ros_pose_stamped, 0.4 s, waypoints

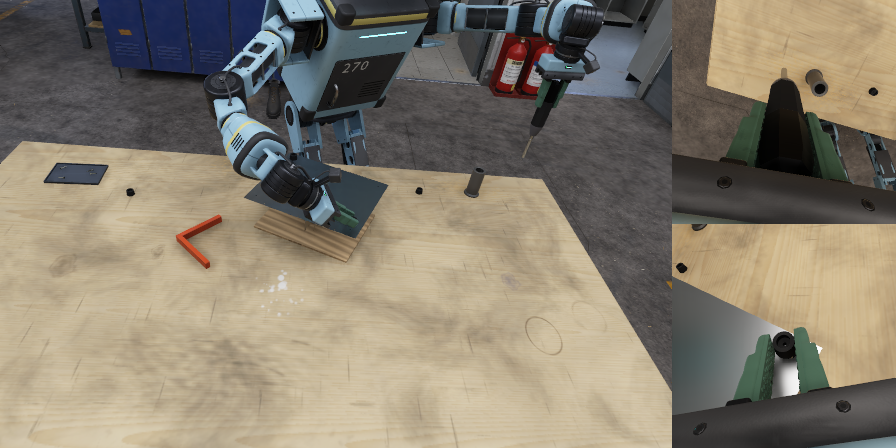R 592 -353 145, 21 77 -60, 97 -25 1, 20. L 590 246 342, -1 0 -100, -42 -91 0, 33. Base. Camera 1249 -860 837, -62 44 -65, 51 86 10
right_pose: {position: {x: 0.5923, y: -0.3528, z: 0.1446}, orientation: {x: -0.707, y: -0.548, z: -0.355, w: 0.271}}
right_gripper: {position: 0.0197}
left_pose: {position: {x: 0.5904, y: 0.2463, z: 0.3422}, orientation: {x: -0.976, y: 0.217, z: 0.003, w: 0.001}}
left_gripper: {position: 0.0333}
base: {forward: 0.0000, left: 0.0000, turn_left: 0.000}

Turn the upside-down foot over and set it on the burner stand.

right_pose: {position: {x: 0.5925, y: -0.3561, z: 0.1326}, orientation: {x: -0.708, y: -0.547, z: -0.356, w: 0.272}}
right_gripper: {position: 0.0000}
left_pose: {position: {x: 0.5901, y: 0.2464, z: 0.3438}, orientation: {x: -0.975, y: 0.221, z: 0.005, w: -0.002}}
left_gripper: {position: 0.0000}
base: {forward: 0.0000, left: 0.0001, turn_left: 0.000}
